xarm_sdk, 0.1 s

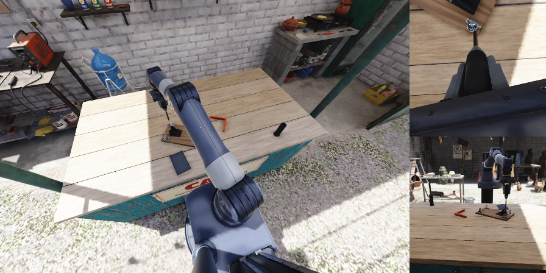R 734 177 991, 14 3 -99, -25 97 0, 32. Base. Camera 10 132 1604, 54 -18 -82, -31 -95 0
arm.set_servo_cartesian([733.8, 176.6, 991.2, -179.7, 8.1, -165.2])
arm.set_gripper_position(249)
base.move(0.0, 0.0, 0.0)

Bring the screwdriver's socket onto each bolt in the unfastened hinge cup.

arm.set_servo_cartesian([742.1, 190.1, 980.0, -179.8, 8.2, -165.2])
arm.set_gripper_position(3)
base.move(0.0, -0.1, 0.0)
